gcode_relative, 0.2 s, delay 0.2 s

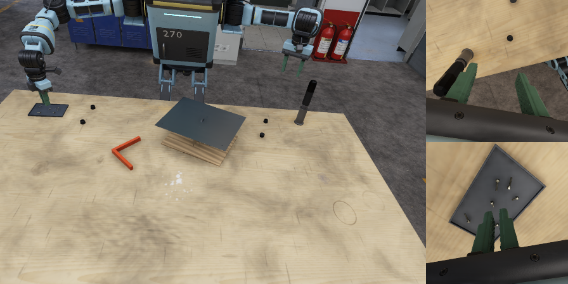R 447 -589 52, 0 0 -100, 62 78 0, 9. L 432 483 291, 0 0 -100, -48 -87 0, 56. Base. Camera 1556 76 837, -75 7 -65, 2 100 10

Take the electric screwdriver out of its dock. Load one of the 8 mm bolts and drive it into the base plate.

T1 G91 G1 X-0.2 Y-0.7 Z-6.6 A0.0 B0.0 C0.0 S9.5
T2 G91 G1 X-10.6 Y40.2 Z-3.5 A0.2 B0.0 C-0.4 S55.5
